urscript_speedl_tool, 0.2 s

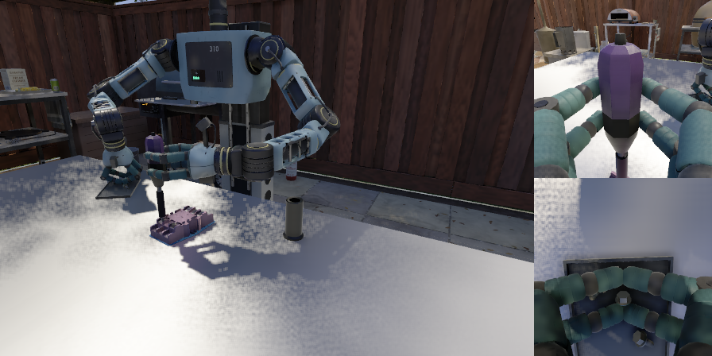R -462 373 968, -3 97 26, 99 0 14, 0, tips 19 -6 108, 19 6 108, -19 7 108, -19 -6 108. L -236 201 654, -99 4 10, 10 1 99, 27, tips 19 20 130, 19 -23 131, -19 -23 131, -19 20 130. Base. Camera 375, 0 34 94, 100 -1 0

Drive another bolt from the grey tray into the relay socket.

speedl(in_tool([0.000, 0.000, 0.000, 0.00, 0.00, 0.00]), a=5) # right
rq_move(255) # right
set_thumb([0.000, 0.000, 0.000]) # right
set_index([0.000, 0.000, 0.000]) # right
set_middle([0.000, 0.000, 0.000]) # right
set_ring([0.000, 0.000, 0.000]) # right
speedl(in_tool([-0.012, -0.002, 0.001, 0.00, 0.00, 0.00]), a=5) # left
rq_move(227) # left
set_thumb([0.000, 0.000, 0.000]) # left
set_index([0.000, 0.000, 0.000]) # left
set_middle([0.000, 0.000, 0.000]) # left
set_ring([0.000, 0.000, 0.000]) # left
set_base([0.000, 0.000, 0.00])
